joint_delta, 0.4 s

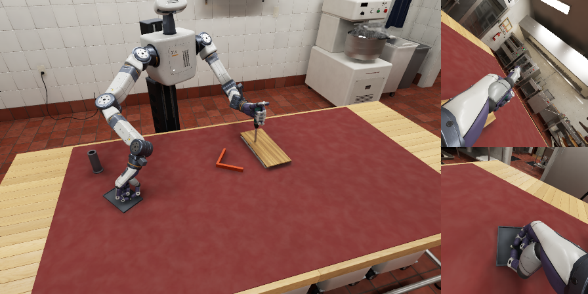R joints 46 59 -52 62 31 -75 122, 574 -658 0, 34 -8 -94, -31 -95 -4, 2, tips 17 34 106, 18 59 108, 6 44 74, -10 40 66, -21 39 59. L joints 40 7 -44 79 -38 -31 154, 738 -41 205, 63 -78 2, -77 -63 -5, 0, tips 66 -94 79, 22 -45 77, 5 -42 77, -11 -41 76, -29 -48 78. Torso joints 629. Base. Camera 1376 -936 833, -57 57 -59, 71 70 0

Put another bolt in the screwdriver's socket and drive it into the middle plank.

R498494499489498508499499t501505498i501496498m500500498r500501497l501500498 L498498501496498500503500t498499500i500500496m500499496r500500496l500500499
